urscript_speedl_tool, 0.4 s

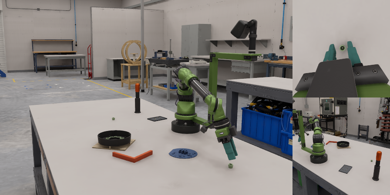R 354 456 1222, 33 93 -16, -44 0 -90, 33. Camera 513, 0 17 98, 100 0 0

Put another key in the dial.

speedl(in_tool([-0.014, 0.001, 0.037, 0.01, 0.02, -0.03]), a=5)
rq_move(165)
